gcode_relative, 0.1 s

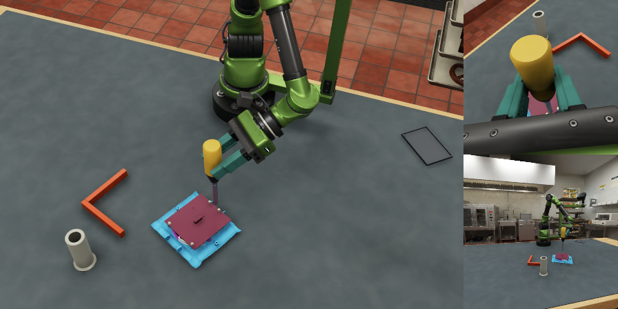R 369 63 183, 62 -62 -48, -71 -71 0, 37. Camera 990 333 993, -61 -23 -76, -35 94 0

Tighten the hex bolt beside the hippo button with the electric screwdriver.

G91 G1 X0.6 Y1.3 Z-1.0 A0.0 B0.0 C0.0 S27.4
